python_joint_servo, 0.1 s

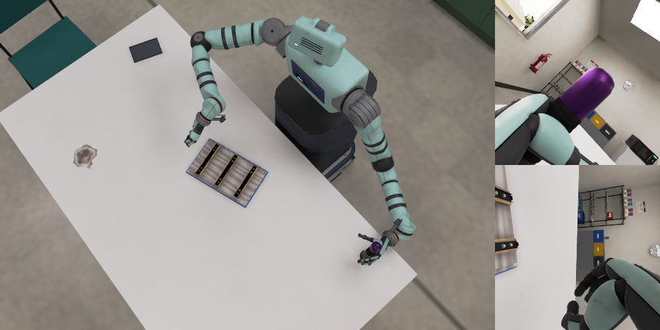R joints 72 58 -66 111 50 -84 58, 595 -189 180, 41 -46 -79, 83 55 11, 3, tips 15 28 91, 15 51 91, 5 36 62. L joints 1 28 59 78 137 -76 26, 371 599 165, 71 -70 10, -70 -71 -8, 81, tips 13 10 103, 18 -88 105, 3 -88 105. Torso joints 221. Base. Camera 831 599 1909, -19 -29 -94, -76 64 -5
right.servo_j([1.252, 1.010, -1.144, 1.935, 0.869, -1.473, 1.013])
right.gripper.move(0.003)
right.move_thumb(0.015, 0.028, 0.091)
right.move_index(0.015, 0.051, 0.091)
right.move_middle(0.005, 0.036, 0.062)
left.servo_j([0.011, 0.485, 1.032, 1.354, 2.398, -1.333, 0.449])
left.gripper.move(0.081)
left.move_thumb(0.013, 0.010, 0.103)
left.move_index(0.018, -0.088, 0.105)
left.move_middle(0.003, -0.088, 0.105)
torso.move(0.221)
base.move(0.000, 0.000, 0.000)

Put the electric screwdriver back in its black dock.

right.servo_j([1.253, 1.010, -1.144, 1.934, 0.869, -1.473, 1.012])
right.gripper.move(0.002)
left.servo_j([0.012, 0.482, 1.032, 1.355, 2.398, -1.331, 0.449])
left.move_thumb(0.013, 0.011, 0.103)
left.move_index(0.018, -0.089, 0.105)
left.move_middle(0.003, -0.090, 0.105)
